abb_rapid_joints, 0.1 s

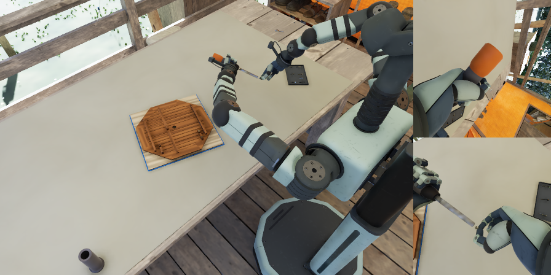R joints 136 37 37 110 30 -9 53, 539 -137 118, 12 79 -60, 53 -56 -64, 0, tips 15 33 90, 16 44 91, 6 37 59, -8 35 52. L joints 101 9 57 66 -7 -2 95, 689 -115 188, 41 -86 31, -40 14 90, 0, tips 29 -55 86, 16 -31 59, 5 -30 58, -8 -27 53. Torso joints 601. Base. Camera -72 676 994, 48 -39 -79, -66 -75 -4
T_ROB_R: MoveAbsJ [135.5,36.7,36.6,109.6,30.2,-9.2,53.4], vmax, fine, tool0;
T_ROB_R: g_MoveTo 0.0;
T_ROB_R: Set_thumb [14.6,33.2,90.0];
T_ROB_R: Set_index [15.8,44.3,91.3];
T_ROB_R: Set_middle [5.6,36.5,58.9];
T_ROB_R: Set_ring [-8.4,34.9,51.8];
T_ROB_L: MoveAbsJ [101.2,9.1,56.6,65.9,-7.2,-2.1,95.2], vmax, fine, tool0;
T_ROB_L: g_MoveTo 0.0;
T_ROB_L: Set_thumb [29.4,-54.7,85.7];
T_ROB_L: Set_index [16.5,-30.7,58.5];
T_ROB_L: Set_middle [4.6,-29.9,57.8];
T_ROB_L: Set_ring [-7.7,-27.4,52.7];
Set_torso [601.2];
Set_base [0.0,0.0,0.0];

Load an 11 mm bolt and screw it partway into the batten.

T_ROB_R: MoveAbsJ [135.5,36.5,36.7,109.2,30.2,-9.5,53.3], vmax, fine, tool0;
T_ROB_R: Set_thumb [14.5,34.0,89.8];
T_ROB_R: Set_index [15.8,43.0,90.5];
T_ROB_R: Set_middle [5.5,36.7,58.4];
T_ROB_R: Set_ring [-8.3,34.9,51.1];
T_ROB_L: MoveAbsJ [101.4,9.1,56.6,66.0,-7.0,-2.1,95.3], vmax, fine, tool0;
T_ROB_L: g_MoveTo 0.6;
T_ROB_L: Set_thumb [28.3,-58.5,83.1];
T_ROB_L: Set_index [18.5,-37.7,46.5];
T_ROB_L: Set_middle [4.8,-39.1,46.0];
T_ROB_L: Set_ring [-8.4,-37.4,44.7];
Set_base [0.0,-0.1,0.0];
